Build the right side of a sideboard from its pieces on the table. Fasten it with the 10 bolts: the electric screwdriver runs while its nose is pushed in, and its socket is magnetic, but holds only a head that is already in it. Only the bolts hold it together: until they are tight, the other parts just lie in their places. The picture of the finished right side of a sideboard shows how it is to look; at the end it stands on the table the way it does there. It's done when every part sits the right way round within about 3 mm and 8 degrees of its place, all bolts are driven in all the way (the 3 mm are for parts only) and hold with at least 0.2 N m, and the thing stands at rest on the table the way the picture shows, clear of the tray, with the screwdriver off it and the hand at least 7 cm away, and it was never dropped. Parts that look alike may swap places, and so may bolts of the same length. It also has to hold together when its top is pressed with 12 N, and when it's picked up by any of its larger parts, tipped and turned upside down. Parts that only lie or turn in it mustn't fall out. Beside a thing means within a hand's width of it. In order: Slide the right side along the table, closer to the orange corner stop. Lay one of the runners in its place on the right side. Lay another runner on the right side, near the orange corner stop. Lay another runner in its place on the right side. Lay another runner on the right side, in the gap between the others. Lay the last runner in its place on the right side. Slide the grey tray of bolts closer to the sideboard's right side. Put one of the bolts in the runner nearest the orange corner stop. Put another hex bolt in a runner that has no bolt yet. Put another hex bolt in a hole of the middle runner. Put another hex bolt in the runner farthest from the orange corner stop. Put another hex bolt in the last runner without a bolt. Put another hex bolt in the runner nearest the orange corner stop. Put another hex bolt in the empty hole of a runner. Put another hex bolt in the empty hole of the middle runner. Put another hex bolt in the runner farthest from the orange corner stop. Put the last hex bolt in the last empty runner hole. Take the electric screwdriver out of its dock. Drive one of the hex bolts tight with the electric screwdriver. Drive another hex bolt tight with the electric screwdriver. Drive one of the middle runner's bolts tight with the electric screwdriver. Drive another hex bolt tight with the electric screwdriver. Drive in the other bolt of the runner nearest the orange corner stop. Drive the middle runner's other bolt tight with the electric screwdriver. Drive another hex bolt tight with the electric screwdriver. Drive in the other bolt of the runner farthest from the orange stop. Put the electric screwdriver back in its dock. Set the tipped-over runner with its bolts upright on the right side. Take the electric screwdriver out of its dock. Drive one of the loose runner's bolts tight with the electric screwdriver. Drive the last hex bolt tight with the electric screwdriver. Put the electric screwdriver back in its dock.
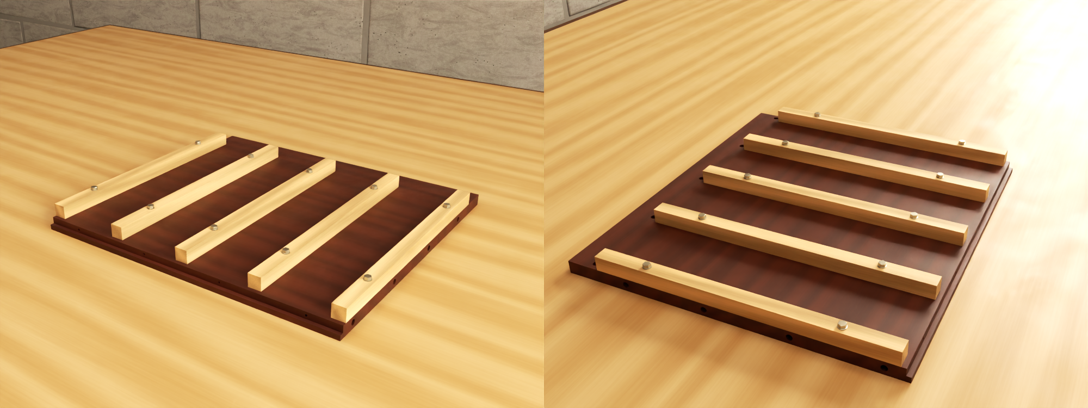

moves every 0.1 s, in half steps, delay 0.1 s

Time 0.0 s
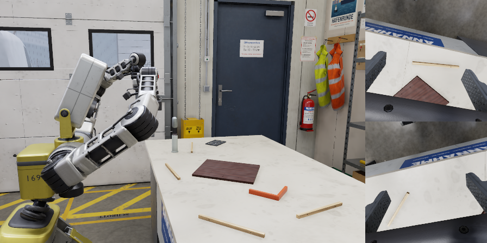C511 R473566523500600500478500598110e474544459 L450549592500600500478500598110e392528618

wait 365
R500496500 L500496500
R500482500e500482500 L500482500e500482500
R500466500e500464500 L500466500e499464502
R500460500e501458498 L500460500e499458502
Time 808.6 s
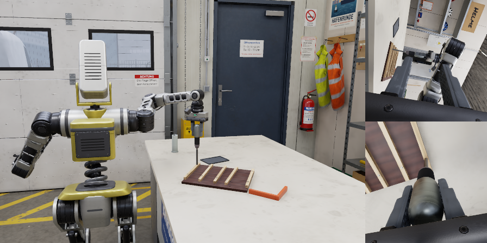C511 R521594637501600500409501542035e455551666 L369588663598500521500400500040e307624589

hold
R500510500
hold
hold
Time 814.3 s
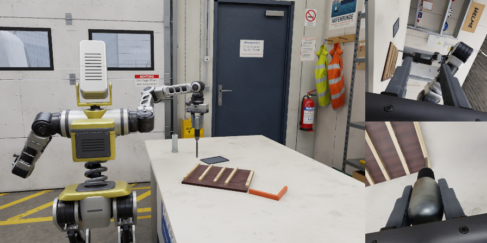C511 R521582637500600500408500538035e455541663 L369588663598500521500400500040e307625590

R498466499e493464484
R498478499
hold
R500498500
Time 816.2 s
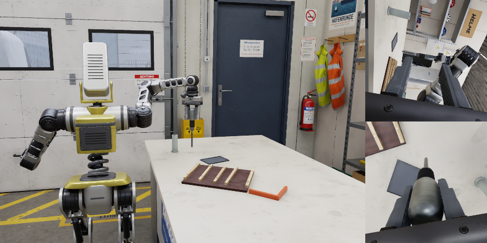C511 R514576669500600500408500538035e447534689 L362588694598500521500400500040e301624617

B563500501
B566500501
B568500500
R500498500 B570500500
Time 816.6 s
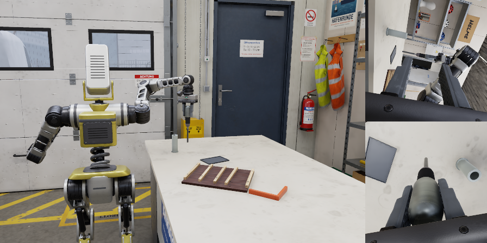C511 R507576697500600500407500538035e441534716 L355588722598500522500400500040e295624645

B570500501
R499498502 B570500501
R500498500500498500500 L498500499 B569500501
L500500500 B567500500
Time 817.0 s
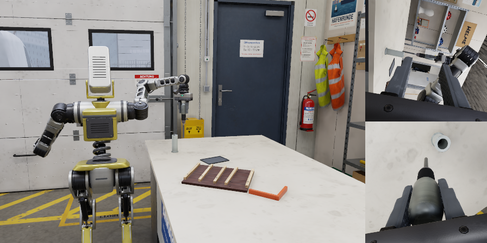C511 R500576728500600500407500537035e434534747 L348588753598500522500400500040e288624675

B564500500
B561500501
L498500499 B557500501
B553500500
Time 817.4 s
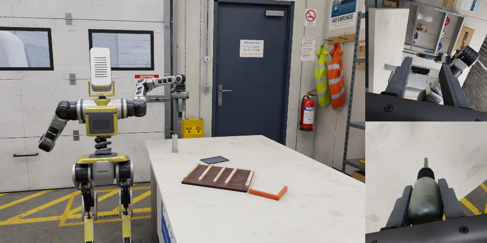C511 R494576756500600500407500537035e427534775 L342588780598500522500400500040e281624703

B548500500
B542500501
B536500501
L501498498 B530500500
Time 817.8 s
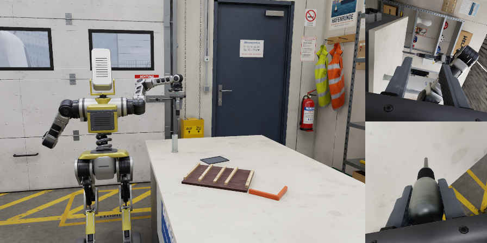C511 R489576776500600500407500536035e422534797 L337588800598500522500400500040e276624724

B523500500
B515500500
B508500500
hold
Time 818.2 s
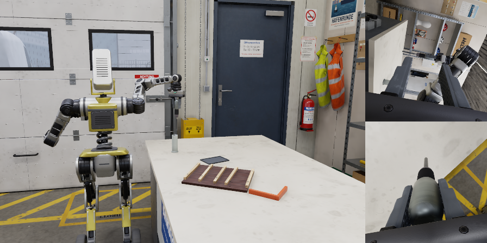C511 R487576785500600500407500536035e420534807 L335588809598500522500400500040e274624735

hold
hold
hold
hold
hold
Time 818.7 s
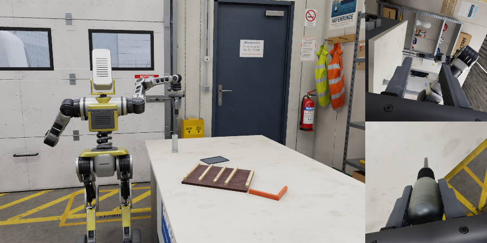C511 R487576785500600500407500536035e420534807 L335588809598500522500400500040e274624735

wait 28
R500496497
R503492490501502498500
R508486478501504498500
R514476460501508496500
R518466445502512494500
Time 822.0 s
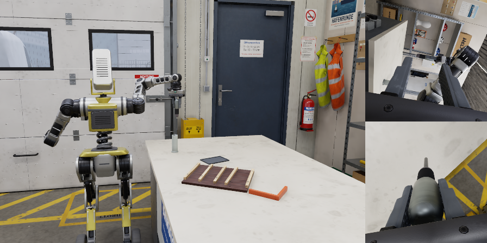C511 R488574783501600500407500538035e421533807 L335588809598500522500400500040e274624735

R518462430502516494500
R519464420502516494500
R517468413501518496500
R511472411500518497500e542462470
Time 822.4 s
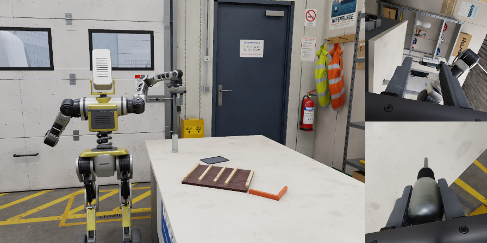C511 R492567768505600502412504548035e429527803 L335588809598500522500400500040e274624735

R505480409501518498500
R499486406500518500500
R492490406499518502500
R486494409499518504500
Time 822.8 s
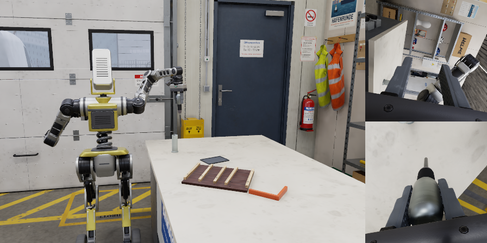C511 R493563747507600502420504560035e439519796 L335588809598500522500400500040e274624735

R481502412498518506500
R479512421497516507500e536480462
R479524440498512506500
R483538458499510504500
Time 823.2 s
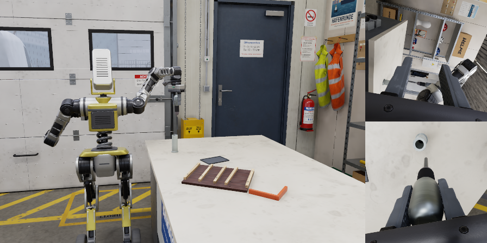C511 R489563728502600500429501570035e448514788 L335588809598500522500400500040e274624735

R490554477
R496564492499502502500
R498568499
R500568500
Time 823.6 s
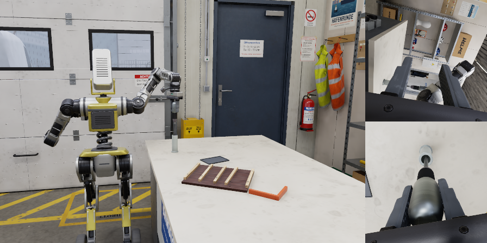C511 R487575722500600500432500573035e453515786 L335588809598500522500400500040e274624735

R500564500
R497558500
R497548500
R500536500
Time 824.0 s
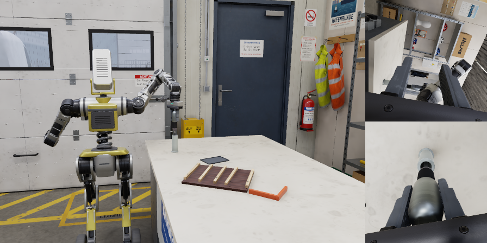C511 R487590722500600500432500573035e458517786 L335588809598500522500400500040e274624735

R500522500
R500512500
R500504500
R500502500
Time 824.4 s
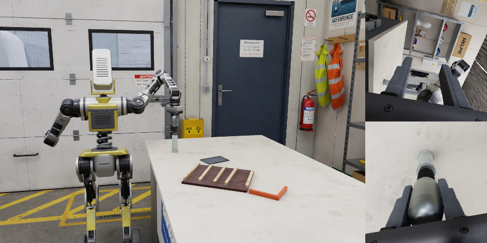C511 R487596722500600500432500573035e460518785 L335588809598500522500400500040e274624735

hold
hold
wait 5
R500500500
R500502500
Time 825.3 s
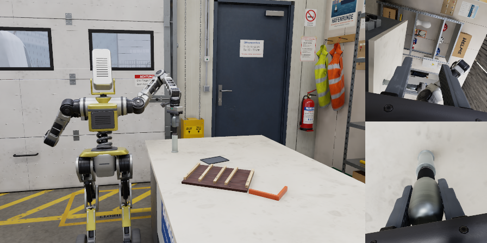C511 R487597722500600500432500573035e460518785 L335588809598500522500400500040e274624735

R500502500
R500502500e499494494
hold
R497500500
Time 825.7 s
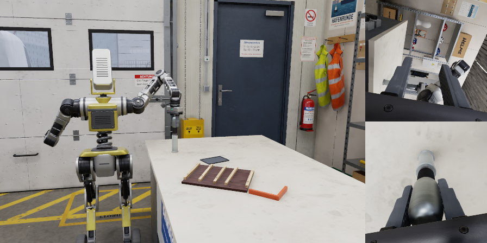C511 R487598722500600500432500573035e460518784 L335588809598500522500400500040e274624735

R499502502500500500527
hold
hold
hold
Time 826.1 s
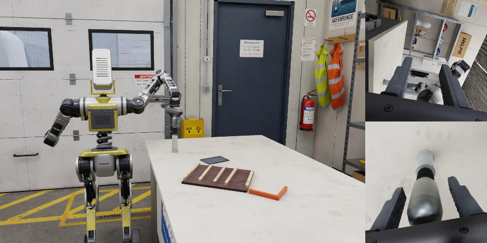C511 R487598722500600500432500573062e460517784 L335588809598500522500400500040e274624735

hold
R498492499
R500484497
R501472498
R502458501
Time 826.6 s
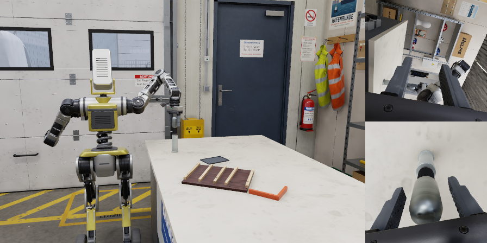C511 R487596722500600500432500573062e460517784 L335588809598500522500400500040e274624735

R500446500
R498438499
R500430500
R500426500500500500508
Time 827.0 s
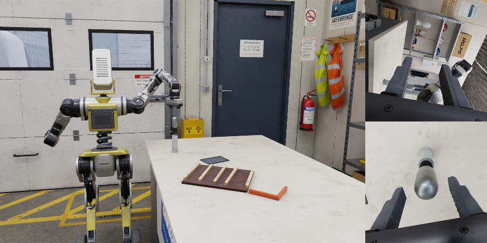C511 R487585722500600500432500573062e456516786 L335588809598500522500400500040e274624735

R500432500
R500440500e484486492
R500454500502500501500
R500470500
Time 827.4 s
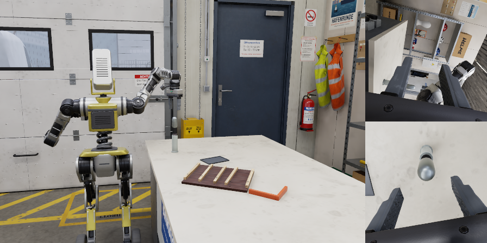C511 R487570722500600500432501573070e452514786 L335588809598500522500400500040e274624735

R502486501
hold
hold
hold
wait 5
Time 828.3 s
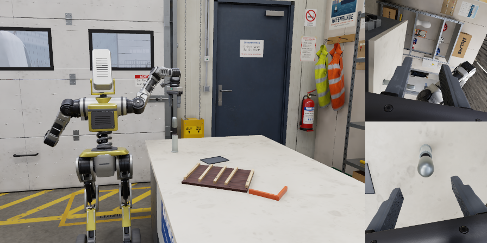C511 R487565722500600500432500573070e452513785 L335588809598500522500400500040e274624735

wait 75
B496500500
B490500500
B482500500
B475500500
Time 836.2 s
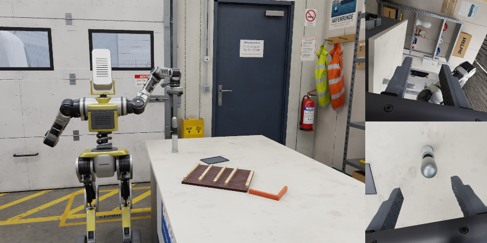C511 R487565719500600500432500573070e452513783 L336588807598500522500400500040e274624734

B469500499
R500500497 B464500499
B458500499
B452500500
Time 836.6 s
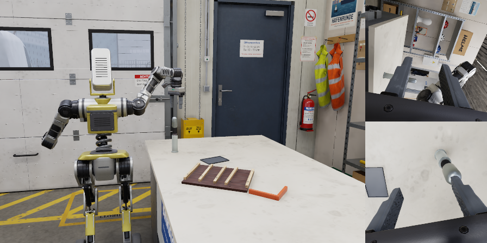C511 R491565705500600500432500573070e455513770 L339588793598500522500400500040e277624721

R500500500 B448500499
R501500498 B444500499
B440500499
B436500499
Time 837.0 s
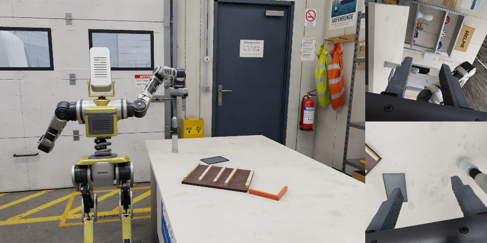C511 R496565681500600500432500574070e460513747 L345588769598500522500400500040e283624699

B433500499
B431500499
B430500499
B430500499
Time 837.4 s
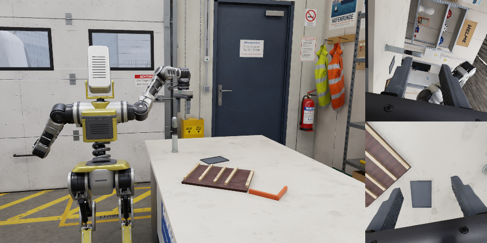C511 R503565651500600500433500574070e467513718 L352588740598500521500400500040e289624670

B430500499
B430500499
B431500499
B433500499
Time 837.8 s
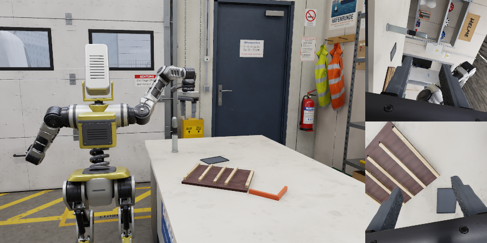C511 R509565620500600500433500574070e474513687 L359588709598500521500400500040e296624640

R499500502 B436500499
B440500499
B443500499
B447500500
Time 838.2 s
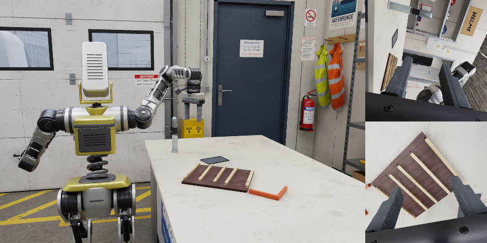C511 R515565592500600500433500574070e481513658 L365588682598500521500400500040e302624612

B452500500
B457500499
B463500499
B469500500
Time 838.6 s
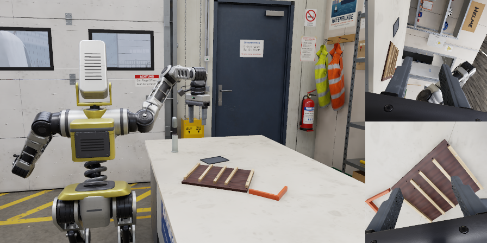C511 R520565571500600500433500574070e485513637 L370588661598500521500400500040e307624590

B476500500
B482500499
B488500499
hold
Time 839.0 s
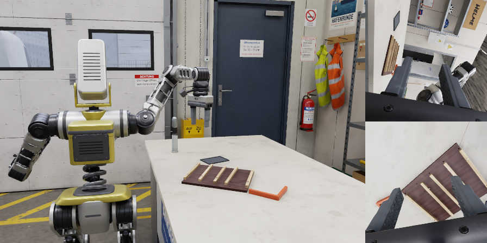C511 R522565561500600500433500574070e488513625 L372588651598500521500400500040e309624579

hold
hold
hold
hold
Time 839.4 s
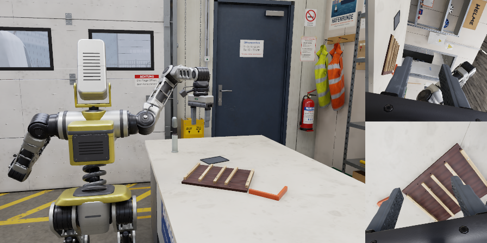C511 R522565561500600500433500574070e488513624 L372588651598500520500400500040e310624578

hold
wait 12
R499500502
R497502507500496500500
R495506516500490500500
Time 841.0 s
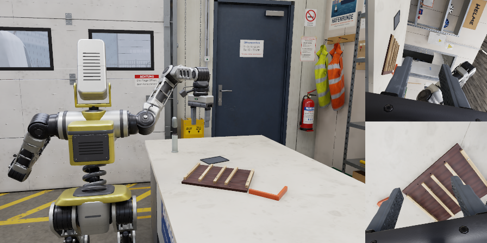C511 R522565561500600500433500574070e488513624 L372588651598500520500400500040e310624578

R489510527500482500500
R483512537500474500500
R479514548500470500500
R477516554500466500500
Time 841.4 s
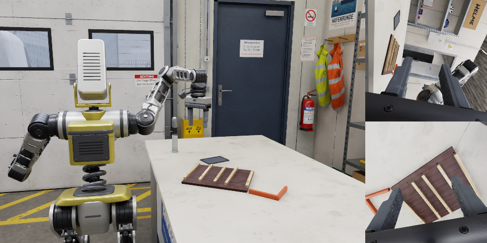C511 R519568568500600500422500563070e482514628 L372588651598500520500400500040e310624578

R476518555500464500500
R476518555500464500500
R479518555502464501500e438510519
R479518555502466501500
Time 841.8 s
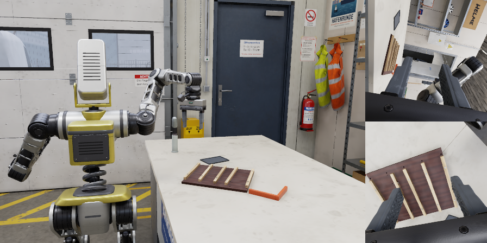C511 R514572580500600500408500539070e470517636 L372588651598500520500400500040e310624578

R478516552500466500500
R481516552500464500500
R484518549502464501500
R485520547502464501504
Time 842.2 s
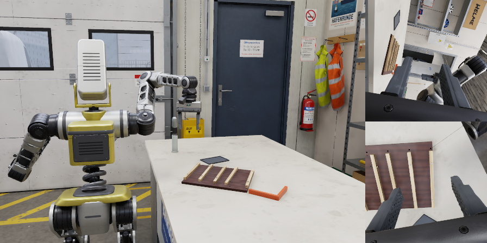C511 R509576592500600500401500512070e456520639 L372588651598500520500400500040e310624578

R487518548501464498500e450508501
R488516547501466498500
R489516545500466500500
R492518545500464500500
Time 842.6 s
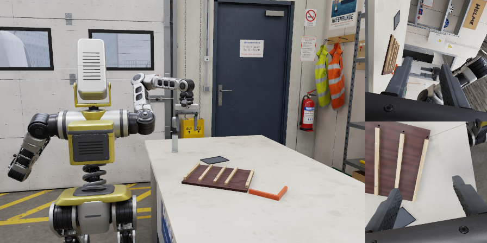C511 R506580603500600500401500485074e446523640 L372588651598500520500400500040e310624578

R494518542502464501500
R496516540502464501500
R498516540500464500500
R501516537501466498500e484500492
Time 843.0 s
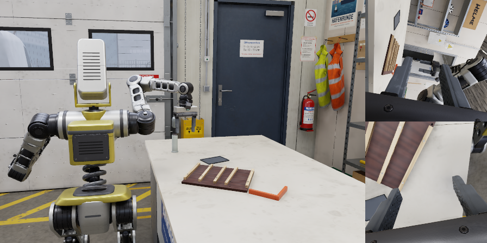C511 R505584612499600500409499458074e440525640 L372588651598500520500400500040e310624578

R504518534501466498500
R505518532500464500500
R508518532500464500500
R510516532502466501500
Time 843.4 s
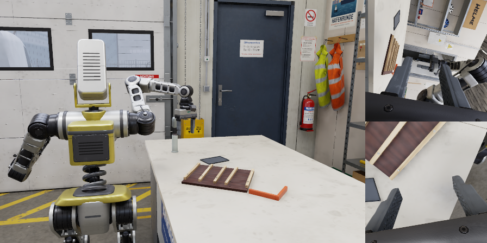C511 R506588620500600499424499435074e437526639 L372588651598500520500400500040e310624578

R513516529500466500500
R515518525501464498500
R518518522500464500500
R521518522500464500500e523488500
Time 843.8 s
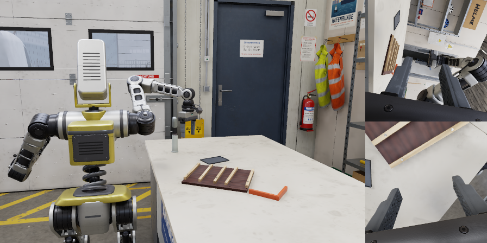C511 R509592626500600500445500417074e439526640 L372588651598500520500400500040e310624578

R524518522500464500500
R525518517500466500500
R529518516501466498500
R531516512503464500500
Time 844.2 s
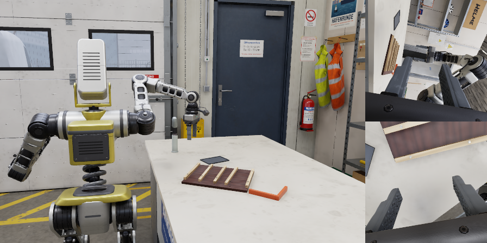C511 R515596630500600499470499405074e445524640 L372588651598500520500400500040e310624578

R532516511500464500500
R535518511500466500500
R536518509500466500500
R539518506501464498500
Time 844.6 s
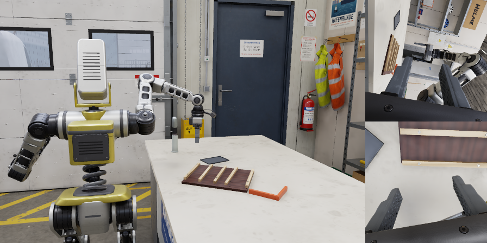C511 R522600633499600499497499400074e453523641 L372588651598500520500400500040e310624578

R542518506501464498500
R545516505500464500500
R546518501500464500500
R548518498500466500500
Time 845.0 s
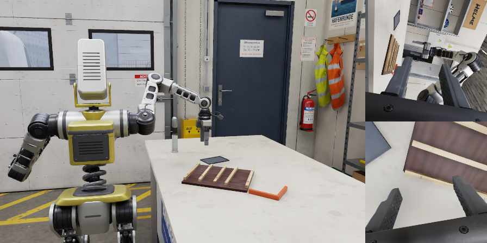C511 R532604634499600499525500403074e464523641 L372588651598500520500400500040e310624578

R550518499500466500500
R551518500501464498500
R552518499501464498500
R554518497500466500500e558504483
